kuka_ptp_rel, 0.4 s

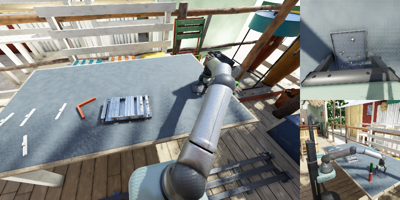R joints 43 61 16 50 -15 71 -104, 602 -419 13, 1 1 -100, -96 28 0, 110. Torso joints 380. Base. Camera 10 134 630, 66 -14 -74, -20 -98 0

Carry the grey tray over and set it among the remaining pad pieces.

PTP_REL {A1 -0.01, A2 0.00, A3 -0.01, A4 -0.08, A5 0.01, A6 0.13, A7 0.01}
GRIP(97.9)
